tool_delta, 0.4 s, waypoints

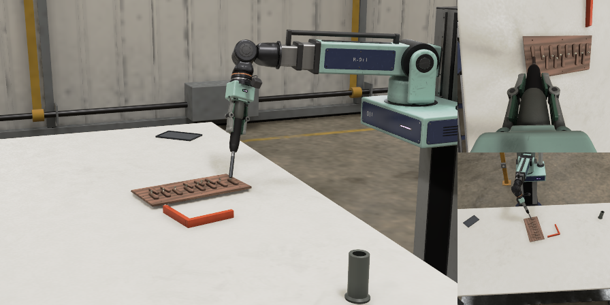R 18 446 1955, -12 90 -43, -85 -31 -43, 29. Base. Camera 601, 0 26 97, 100 1 0

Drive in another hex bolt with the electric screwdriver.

R511550502522492502471 B500500500
